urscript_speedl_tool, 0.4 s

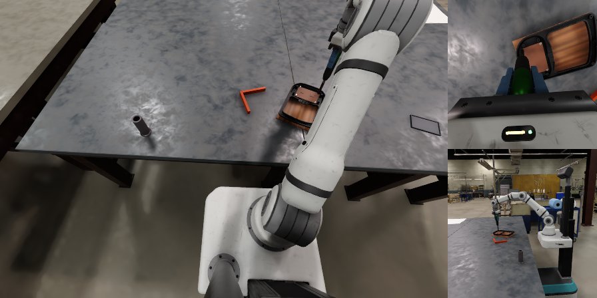R 445 473 660, 10 99 -6, -68 2 -73, 31. Base. Camera 657, 0 88 48, 100 0 0

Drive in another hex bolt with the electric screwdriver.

speedl(in_tool([-0.069, 0.013, 0.005, 0.08, 0.41, 0.00]), a=5)
rq_move(254)
set_base([0.000, 0.000, 0.000])
